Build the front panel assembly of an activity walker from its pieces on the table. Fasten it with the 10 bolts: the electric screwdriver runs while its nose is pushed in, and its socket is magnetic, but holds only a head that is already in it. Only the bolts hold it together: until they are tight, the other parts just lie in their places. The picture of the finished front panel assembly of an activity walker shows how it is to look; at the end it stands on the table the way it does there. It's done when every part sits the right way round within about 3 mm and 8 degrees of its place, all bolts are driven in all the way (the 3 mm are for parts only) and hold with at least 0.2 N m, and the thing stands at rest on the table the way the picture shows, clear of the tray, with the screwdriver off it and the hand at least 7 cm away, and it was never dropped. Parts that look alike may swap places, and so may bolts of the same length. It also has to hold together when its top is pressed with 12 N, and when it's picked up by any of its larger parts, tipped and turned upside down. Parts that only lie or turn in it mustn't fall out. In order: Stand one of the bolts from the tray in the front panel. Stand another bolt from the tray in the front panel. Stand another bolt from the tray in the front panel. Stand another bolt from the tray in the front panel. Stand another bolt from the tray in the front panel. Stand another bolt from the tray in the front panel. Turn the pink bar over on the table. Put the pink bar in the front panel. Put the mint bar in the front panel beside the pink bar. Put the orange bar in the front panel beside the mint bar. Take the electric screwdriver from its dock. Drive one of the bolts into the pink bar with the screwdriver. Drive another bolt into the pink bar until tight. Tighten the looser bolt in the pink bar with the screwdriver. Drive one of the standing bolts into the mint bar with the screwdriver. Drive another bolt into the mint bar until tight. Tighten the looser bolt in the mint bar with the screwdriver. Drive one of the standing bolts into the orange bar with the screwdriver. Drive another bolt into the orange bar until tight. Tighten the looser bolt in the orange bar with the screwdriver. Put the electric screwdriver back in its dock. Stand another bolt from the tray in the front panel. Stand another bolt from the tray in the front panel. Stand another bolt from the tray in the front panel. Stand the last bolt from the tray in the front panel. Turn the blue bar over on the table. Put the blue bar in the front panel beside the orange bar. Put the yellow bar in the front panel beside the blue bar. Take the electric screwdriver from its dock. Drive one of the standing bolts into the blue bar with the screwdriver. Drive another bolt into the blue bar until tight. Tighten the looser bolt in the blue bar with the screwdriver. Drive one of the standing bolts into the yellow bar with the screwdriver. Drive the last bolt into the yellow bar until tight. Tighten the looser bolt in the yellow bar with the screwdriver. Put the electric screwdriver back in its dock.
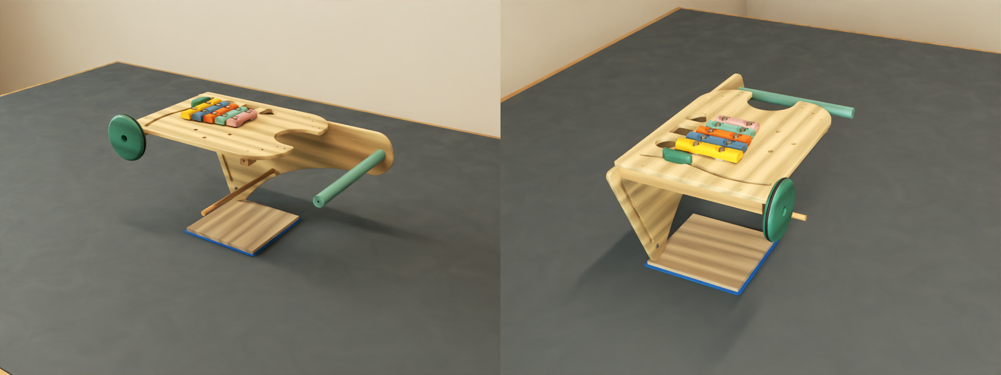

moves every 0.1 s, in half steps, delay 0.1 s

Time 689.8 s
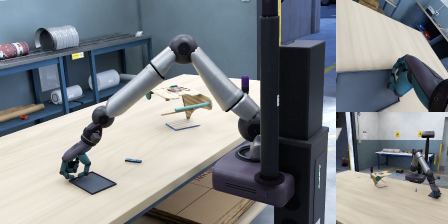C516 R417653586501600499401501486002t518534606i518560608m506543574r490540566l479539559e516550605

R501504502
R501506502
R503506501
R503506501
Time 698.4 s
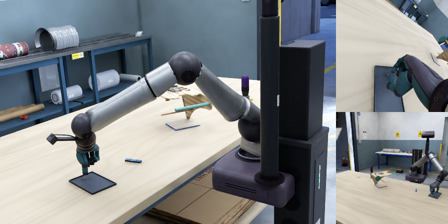C516 R426648586500600500478500597002t518534606i518559608m506543574r490540566l479539559e515558563

R497512499
R497512499
R497510499
R497512502
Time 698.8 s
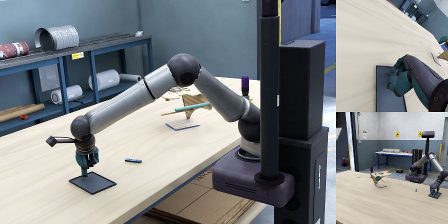C516 R425650586500600500478500597002t518534606i518559608m506543574r490540566l479539559e514559562

R497512502
R498512501
R497510499497500499500
R497510499
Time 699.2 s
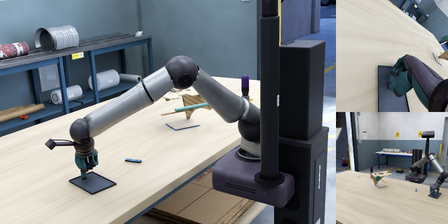C516 R424653586500600500478500598002t518534606i518559608m506543574r490540566l479539559e513561562

R498508501
R500506500
R503504501
R503504501
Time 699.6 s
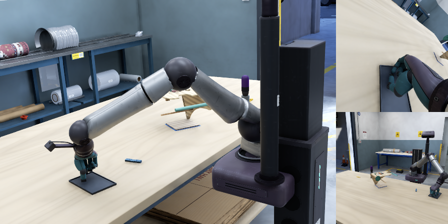C516 R424654586501600499478501598002t518534606i518559608m506543574r490540566l479539559e512562562

R503504501
R501504502
R501506502
R503498501i500501501
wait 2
